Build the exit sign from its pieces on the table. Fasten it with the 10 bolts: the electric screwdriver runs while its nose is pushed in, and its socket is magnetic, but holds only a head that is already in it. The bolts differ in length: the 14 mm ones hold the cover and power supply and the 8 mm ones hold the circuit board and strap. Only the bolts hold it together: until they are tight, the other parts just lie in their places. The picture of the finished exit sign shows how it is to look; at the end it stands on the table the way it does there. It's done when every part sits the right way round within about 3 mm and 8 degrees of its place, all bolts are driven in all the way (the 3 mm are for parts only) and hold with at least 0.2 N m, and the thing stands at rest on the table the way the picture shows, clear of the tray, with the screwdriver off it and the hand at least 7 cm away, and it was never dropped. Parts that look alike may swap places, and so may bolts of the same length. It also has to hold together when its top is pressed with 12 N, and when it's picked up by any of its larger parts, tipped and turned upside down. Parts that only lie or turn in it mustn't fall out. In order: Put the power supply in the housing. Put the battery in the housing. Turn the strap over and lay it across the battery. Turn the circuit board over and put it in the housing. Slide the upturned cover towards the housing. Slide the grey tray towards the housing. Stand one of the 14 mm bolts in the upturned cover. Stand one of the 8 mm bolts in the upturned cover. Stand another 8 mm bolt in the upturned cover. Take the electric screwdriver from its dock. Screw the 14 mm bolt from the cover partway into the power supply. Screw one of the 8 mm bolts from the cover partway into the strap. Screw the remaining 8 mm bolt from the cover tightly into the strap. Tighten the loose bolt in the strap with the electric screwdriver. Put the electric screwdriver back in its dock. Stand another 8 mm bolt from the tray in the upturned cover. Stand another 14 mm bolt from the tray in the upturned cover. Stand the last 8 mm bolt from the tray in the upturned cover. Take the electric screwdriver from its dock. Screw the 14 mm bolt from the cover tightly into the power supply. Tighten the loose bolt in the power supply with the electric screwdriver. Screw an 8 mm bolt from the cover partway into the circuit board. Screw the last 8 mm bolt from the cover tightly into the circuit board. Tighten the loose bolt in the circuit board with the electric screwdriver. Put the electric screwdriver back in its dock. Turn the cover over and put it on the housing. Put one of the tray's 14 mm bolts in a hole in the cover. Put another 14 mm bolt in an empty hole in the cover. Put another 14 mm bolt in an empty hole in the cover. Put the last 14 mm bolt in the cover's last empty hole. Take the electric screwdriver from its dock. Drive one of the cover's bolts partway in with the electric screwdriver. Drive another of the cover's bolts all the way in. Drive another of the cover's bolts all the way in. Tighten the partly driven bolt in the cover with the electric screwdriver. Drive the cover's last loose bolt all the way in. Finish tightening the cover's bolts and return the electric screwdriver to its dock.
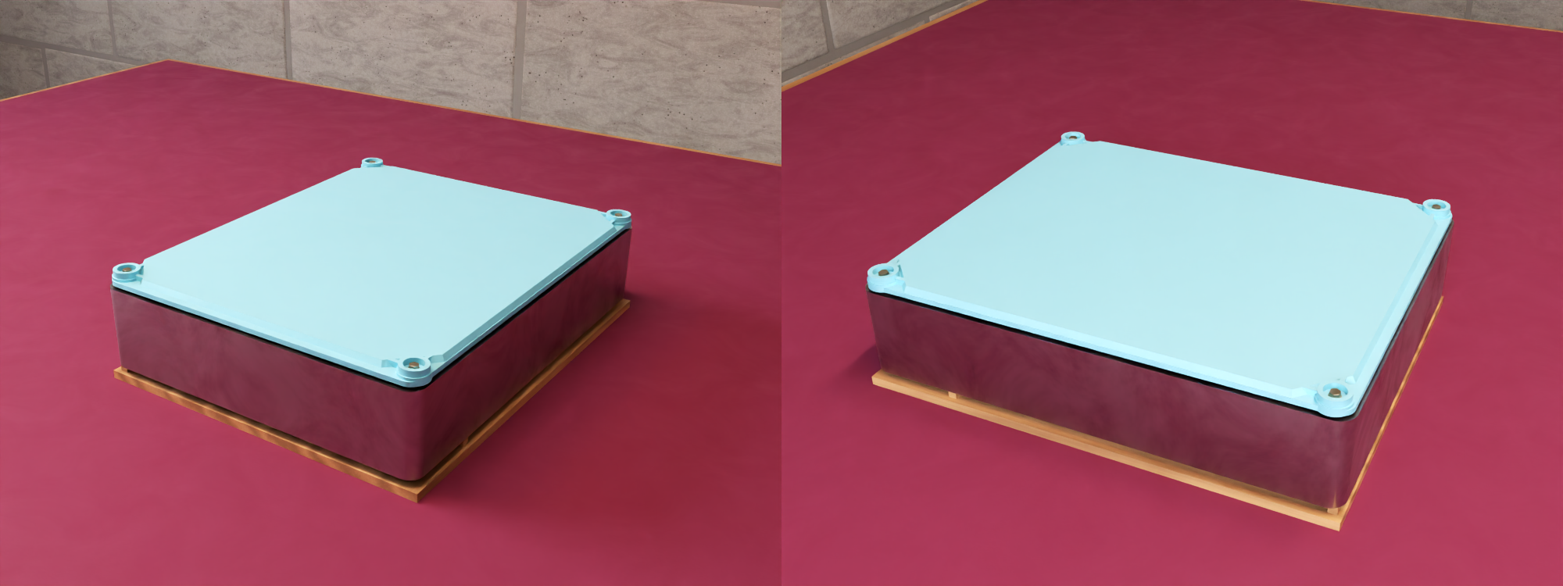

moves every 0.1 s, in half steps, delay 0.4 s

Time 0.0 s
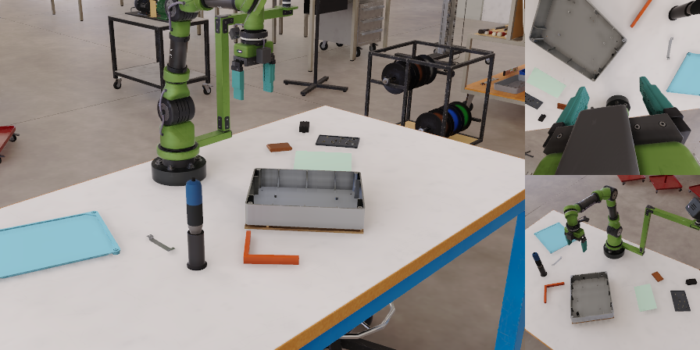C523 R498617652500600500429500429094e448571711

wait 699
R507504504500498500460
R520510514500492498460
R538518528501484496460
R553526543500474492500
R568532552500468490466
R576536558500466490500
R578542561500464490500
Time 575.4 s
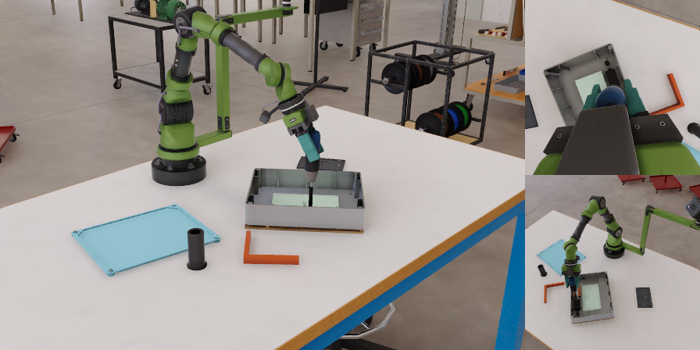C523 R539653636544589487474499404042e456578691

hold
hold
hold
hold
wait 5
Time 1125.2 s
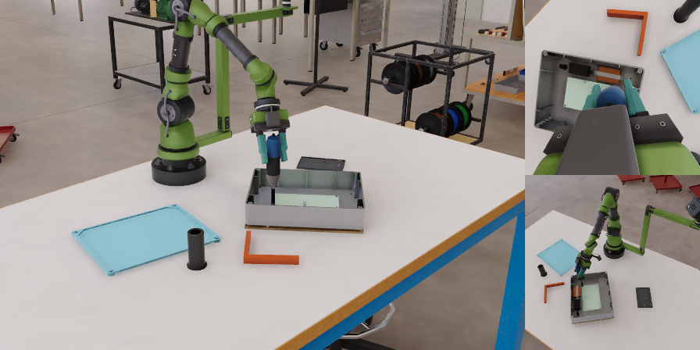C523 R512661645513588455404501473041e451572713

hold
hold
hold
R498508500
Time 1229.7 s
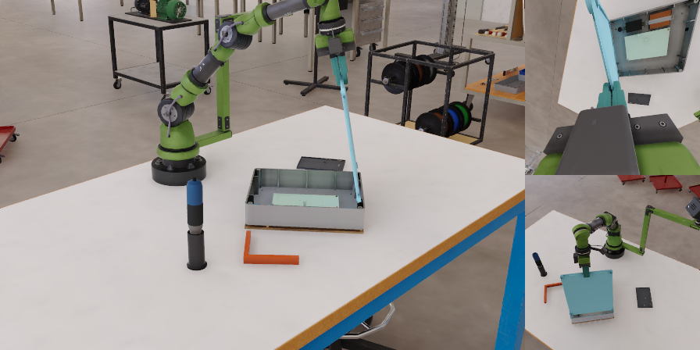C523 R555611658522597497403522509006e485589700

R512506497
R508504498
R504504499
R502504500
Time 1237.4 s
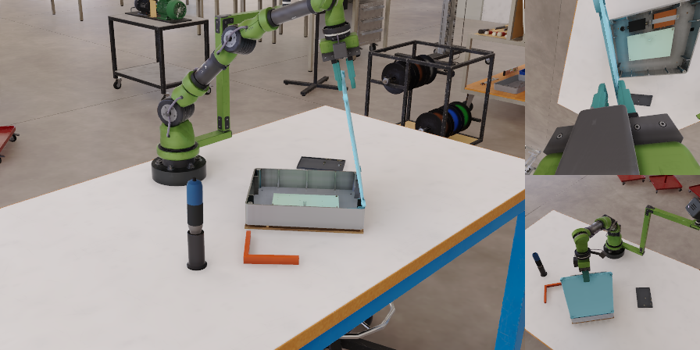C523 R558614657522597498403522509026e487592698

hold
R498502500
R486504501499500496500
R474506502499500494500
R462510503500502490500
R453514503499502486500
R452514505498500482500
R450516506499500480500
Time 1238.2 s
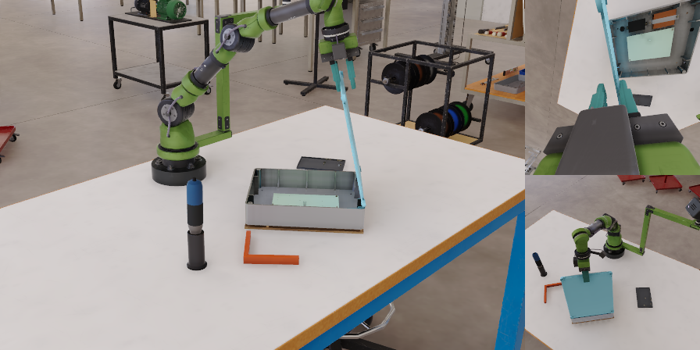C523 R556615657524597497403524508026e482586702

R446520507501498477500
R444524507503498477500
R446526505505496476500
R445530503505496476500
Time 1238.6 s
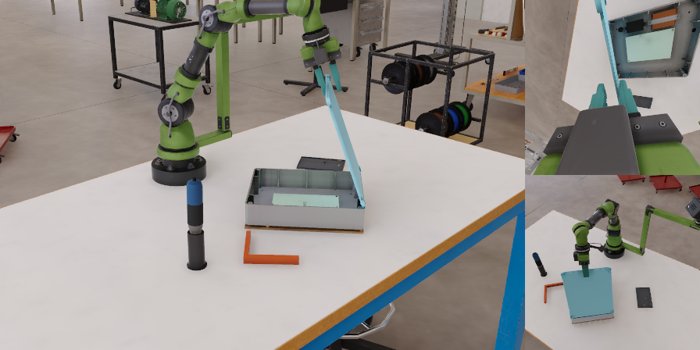C523 R547618658535594496407535508026e465575710

R443532503505496476500
R446534505505494476500
R448534504505494476500
R450536504507494476500
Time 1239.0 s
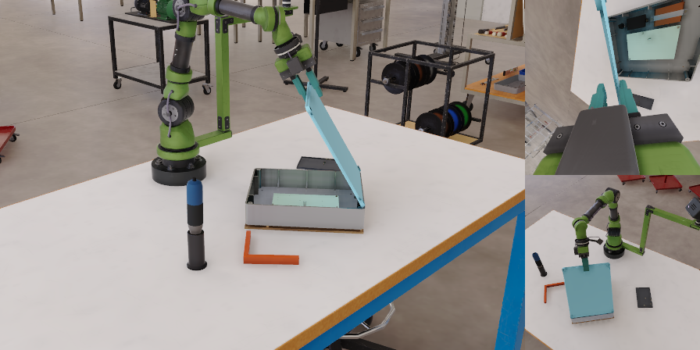C523 R535623659552586499415552508026e447571714

R452540507504494474500
R455542511504494474500
R459546510505492476500
R462548505505492476500
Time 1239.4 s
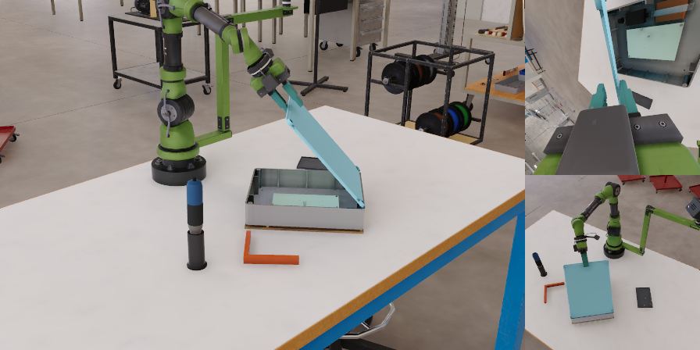C523 R523631660567574504425566506026e437570718

R464546504503492477500
R464546504501492477500
R465548506501492477500
R466548506501492477500
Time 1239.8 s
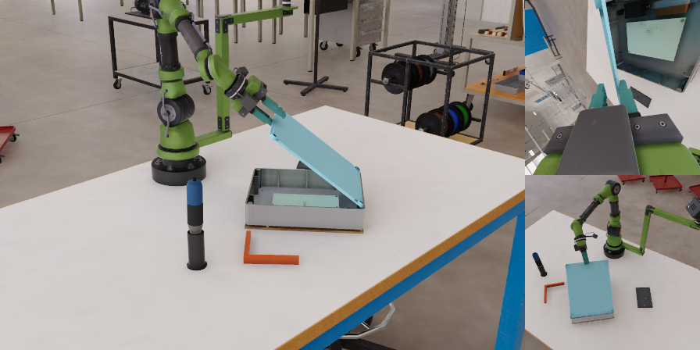C523 R514640662579560511439579506026e437570717

R474544504500494482500
R480540503499498488500
R484540502
R486544501
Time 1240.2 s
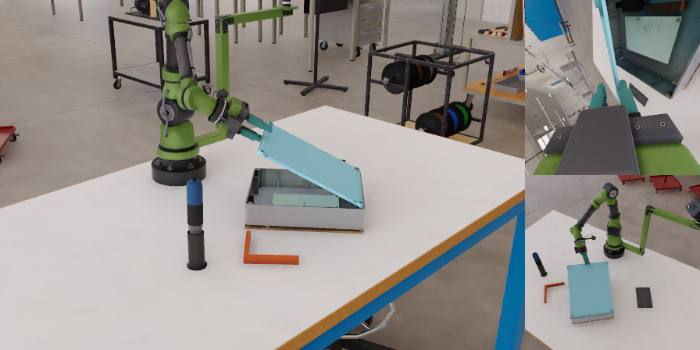C523 R506651664588545516454589504026e448572708

R488546501
R492546500
R492544502e533528457
R492542502
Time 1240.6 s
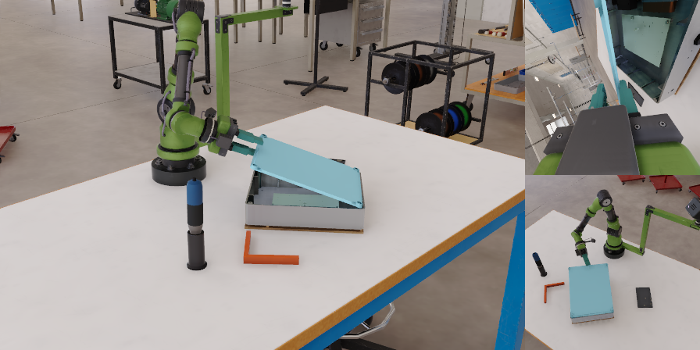C523 R501660664591538517461592504026e457576698

R494544499
R495542497
R496532499
R496520501
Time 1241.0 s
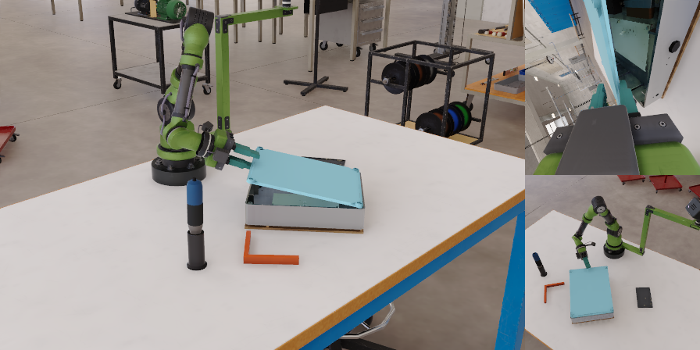C523 R499670664591538518461592503026e464581689

R498510500
hold
hold
hold
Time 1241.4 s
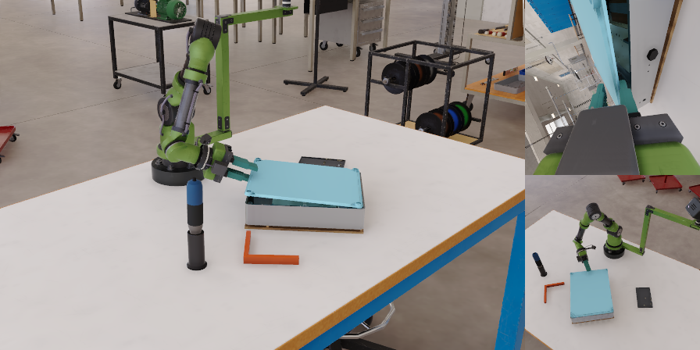C523 R498678664591538518461592503026e466586682

hold
hold
hold
hold
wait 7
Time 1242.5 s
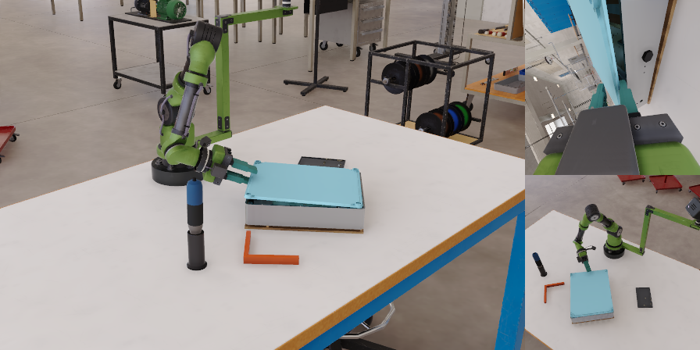C523 R498678664591538518460592503026e467587682

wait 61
R500500498
R497500497
R497500497501500504500
R499500496502500510500
R500502498501500514500
R498502500500500516500
R496500501501500514500
R494500501502500508500
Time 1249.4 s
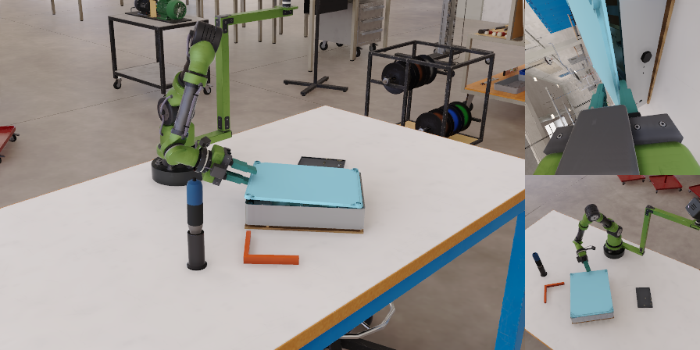C523 R498678663590540518458591504026e467586683

R494500501
R494502501
hold
R498502500
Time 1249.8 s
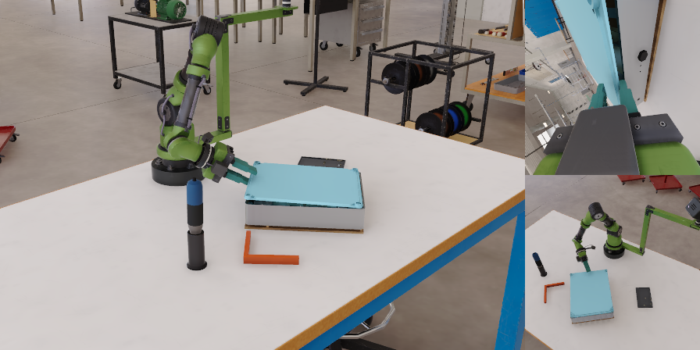C523 R497679663585550518449586505026e467584688

R498504500
R496504499
R496504499
R496506499
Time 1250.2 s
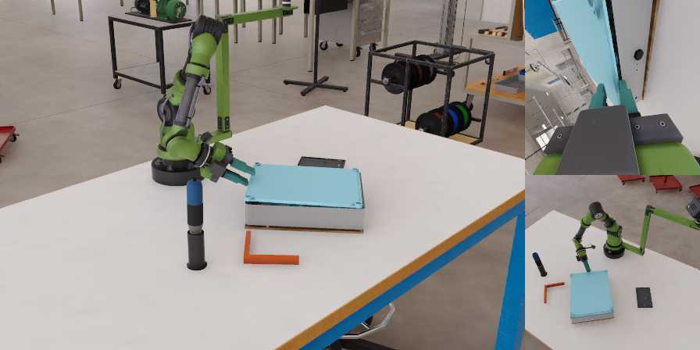C523 R496679663585550518449586505026e467584687

R494504501
R492502502
hold
hold
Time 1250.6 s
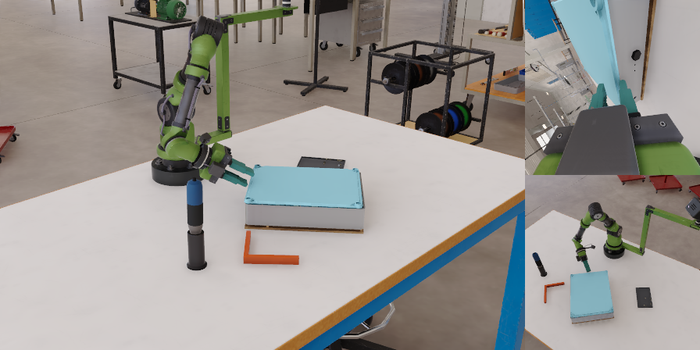C523 R495680663585550518449586505026e467585686

hold
hold
hold
hold
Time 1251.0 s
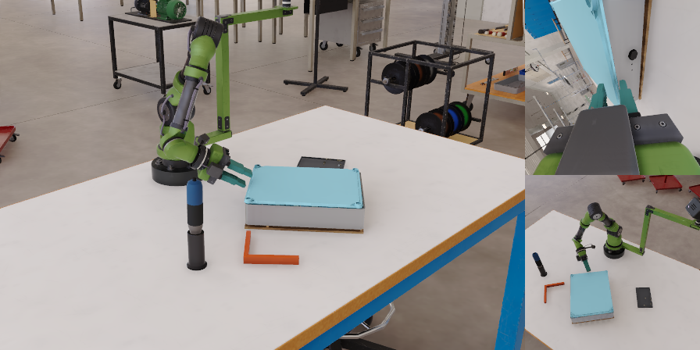C523 R494681664585550518449586505026e467585685

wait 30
R500500502500500498500
R501498506499500494500
R502498508499500488500
R500498510499500486500
R501496512499500488500
R501496512499500488500
R500498508500500492500
R499500504499500496500
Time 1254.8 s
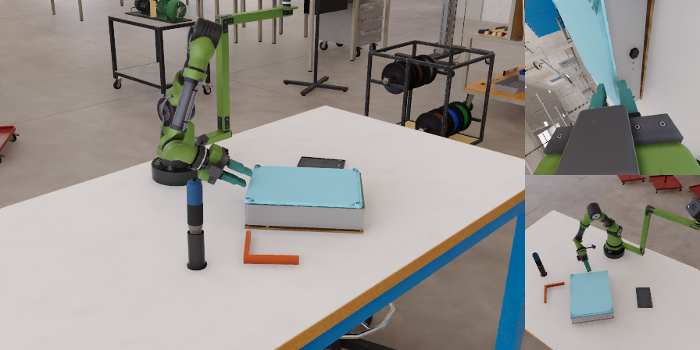C523 R494680665588545518454589504026e466586682

hold
hold
hold
hold
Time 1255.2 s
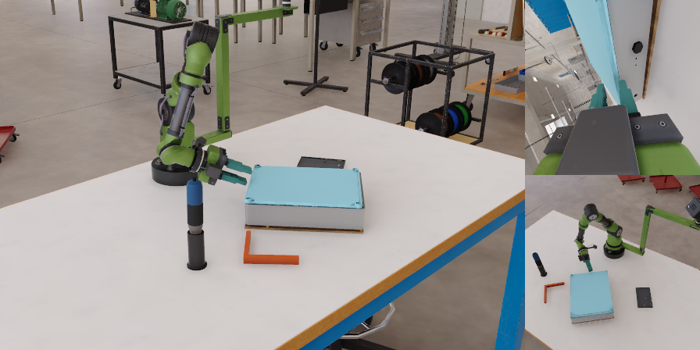C523 R494680667591538518461592504026e464587680

hold
R502500500
R504500499
R504500499
R504502499
R504502499
R504500499
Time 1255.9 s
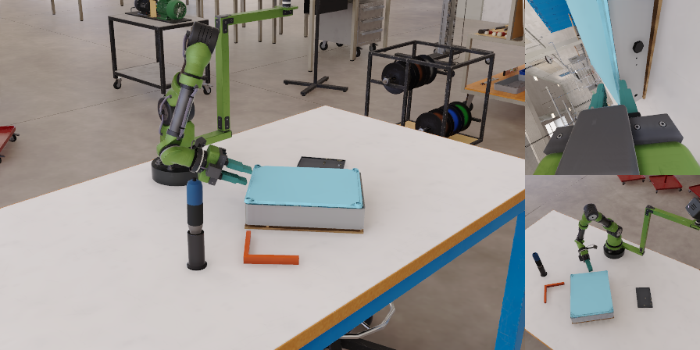C523 R495680667591538517461592503026e465587680

hold
R502500500
R504500499
hold
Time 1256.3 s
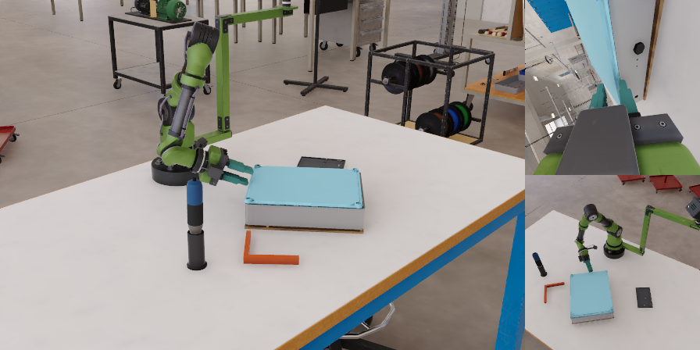C523 R496680667591538518461592503026e465587680

R504500499
R504500499
hold
R504500501
R500500500
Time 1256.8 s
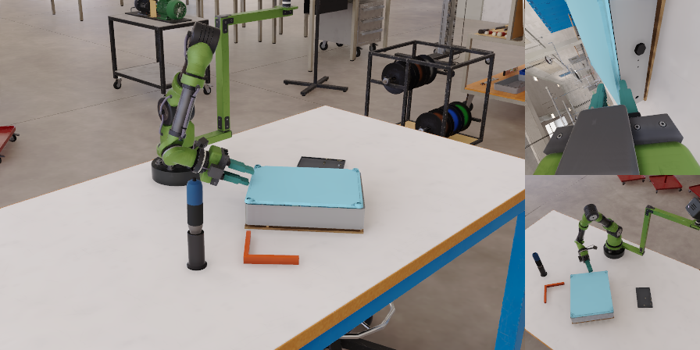C523 R496680667591538517461592504026e465587680

hold
hold
hold
hold
hold
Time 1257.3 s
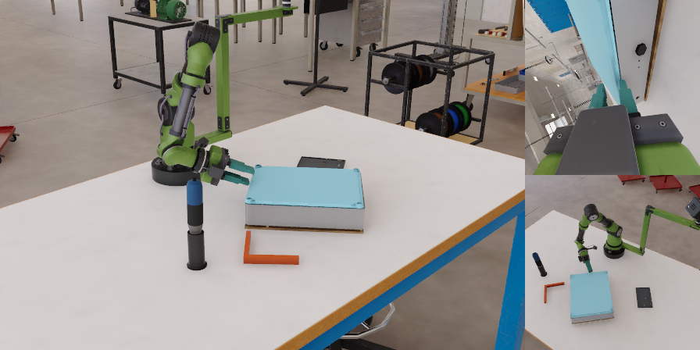C523 R496680666591538517461592503026e465587680

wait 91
R496498501
R490494500
R486482503500500502474
R489464507501500504500
R500460518503498514500
R519480539507496537500e462442610
R533502554511496553500
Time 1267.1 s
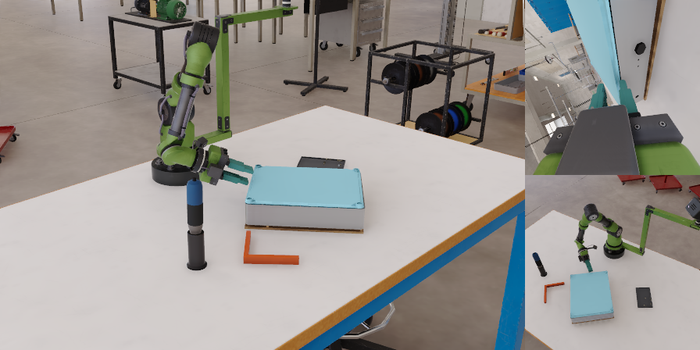C523 R495679667591538517461592504026e464585682

R536512555510498557500
R534514556510498559500
R532514556510498557500
R530512557510498557500
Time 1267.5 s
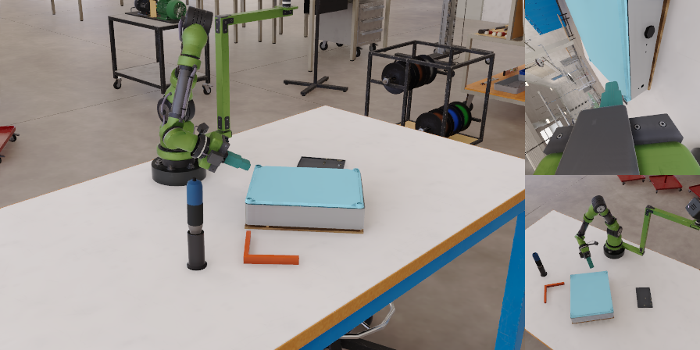C523 R497673673582554521444583505000e456574703

R532510558510500559500
R532508558510500559500
R530510555510500557500
R524514548510498551500
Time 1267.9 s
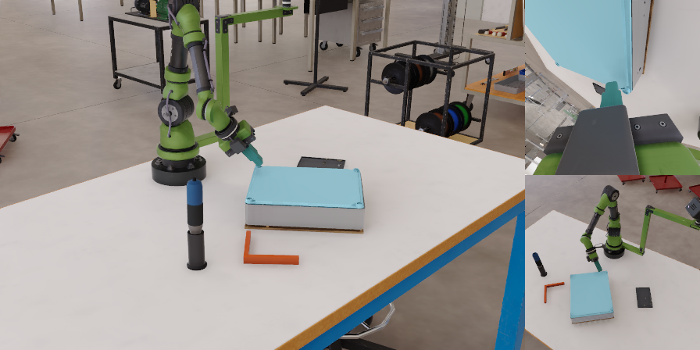C523 R504676685551581527415551508000e448571714

R516524531507500531500
R505532513503500514500
R500526498
R500514490
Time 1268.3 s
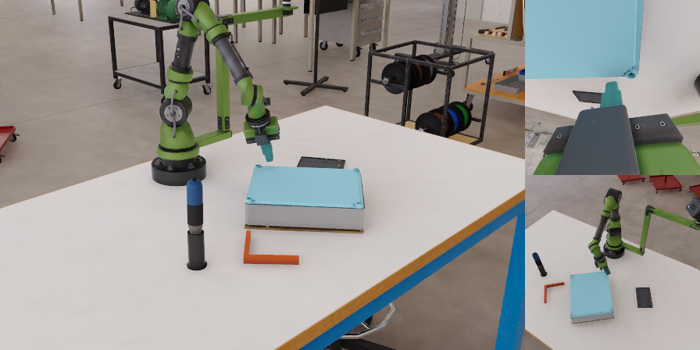C523 R511678697513593533401510509000e462574716

hold
hold
hold
hold
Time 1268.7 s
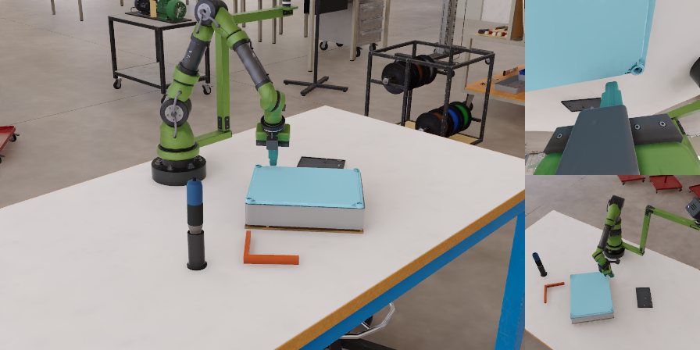C523 R512684699502593536400499509000e469576716

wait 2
R500500498
hold
R499500496
R499500496
R501500496
R501500496
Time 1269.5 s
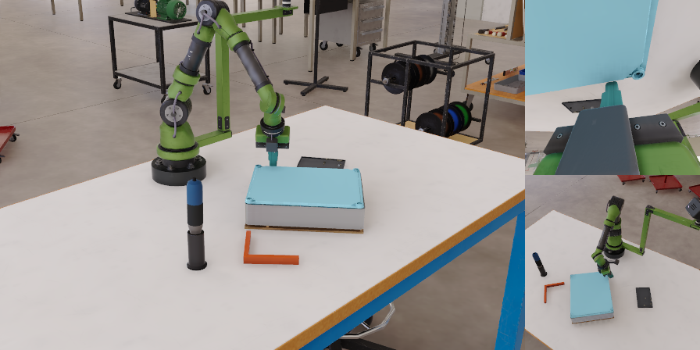C523 R512684698503593536400500509000e469576716

R499502496
R499502496
R499502496
hold
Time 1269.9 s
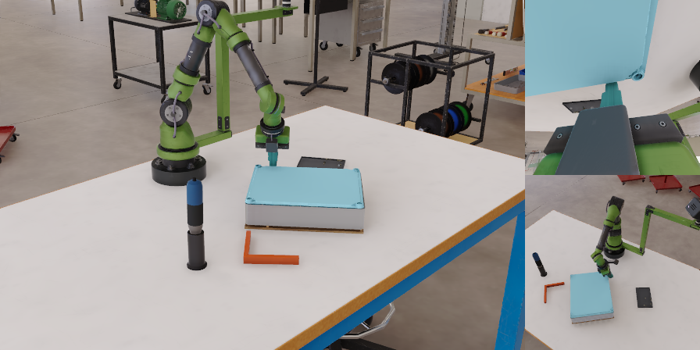C523 R512684698503593536400500509000e469576715

hold
hold
R500500498
hold
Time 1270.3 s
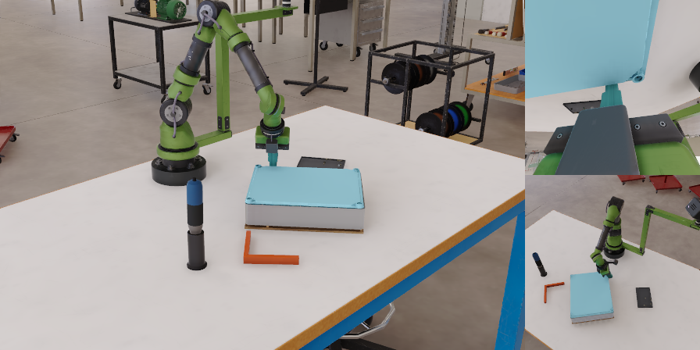C523 R512684697503593536400500509000e470577715

hold
R499500496
hold
R499502496
hold
R500502498
R499502496
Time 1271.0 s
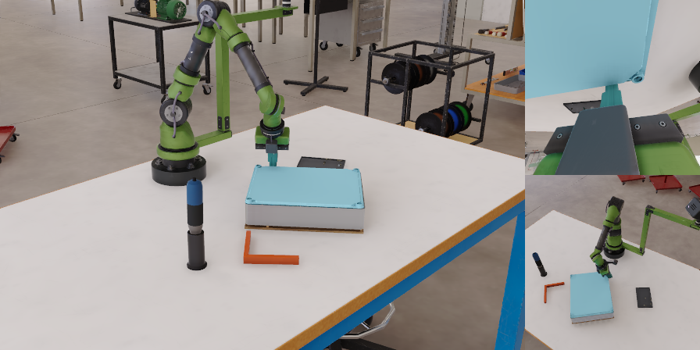C523 R512684696503593536400500509000e470577715

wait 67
R500498498
R500492502498500500540
R498476500498496499540
R495460497498486499540
R488466482493470498540
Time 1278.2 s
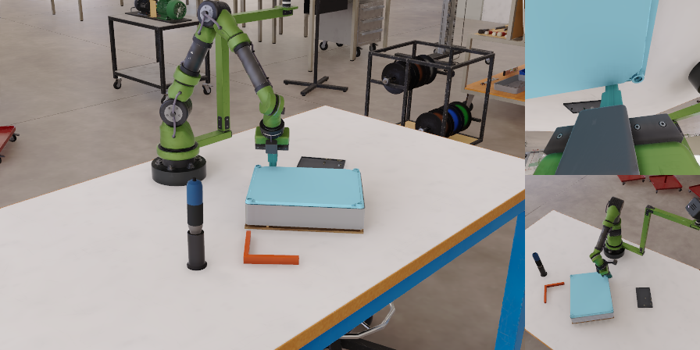C523 R512684696503593536400500509000e470577715

R477488464488450495540
R472502453486438493540
R473504449486434495540
R473504449487434497535
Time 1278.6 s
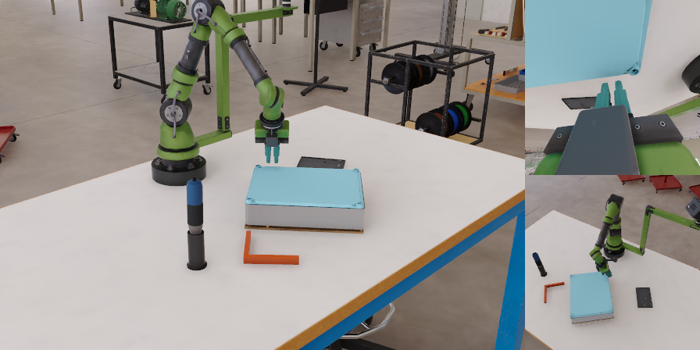C523 R510678695500594533400501497026e465575715

R471502449491434498500
R468500450494434499500
R464498451497434503500
R462498452499434506500
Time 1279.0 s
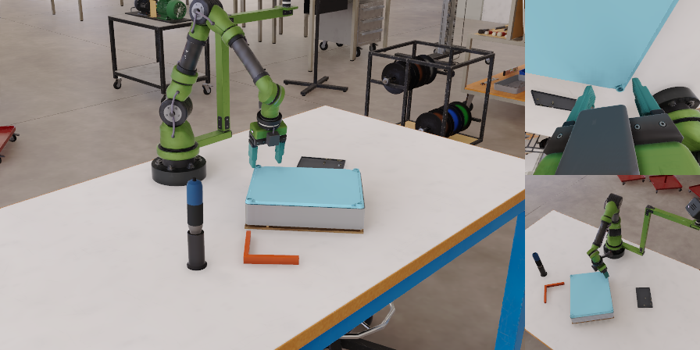C523 R505678684491597522413503451084e465575714

R460500452502434508500
R461502456502436510500
R464504459502440510500
R472514470502456508500
